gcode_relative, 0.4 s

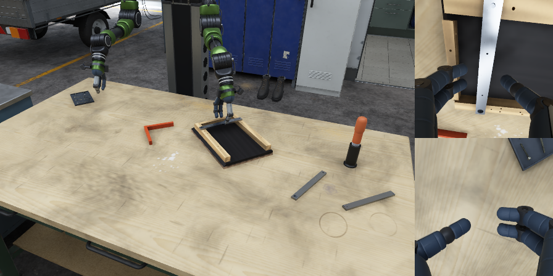R 574 -127 92, 12 -6 -99, -89 -44 -8, 32, tips 0 -25 129, 12 24 131, -12 24 131. L 551 503 72, 7 -10 -99, 65 76 -3, 45, tips 0 32 145, 12 -30 147, -12 -31 146. Base. Camera 1740 956 764, -78 -34 -53, -40 92 0

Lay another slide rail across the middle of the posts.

T1 G91 G1 X0.0 Y0.0 Z0.0 A0.0 B0.0 C0.0 S31.8
T2 G91 G1 X-0.2 Y1.2 Z28.6 A0.0 B0.0 C0.0 S47.7
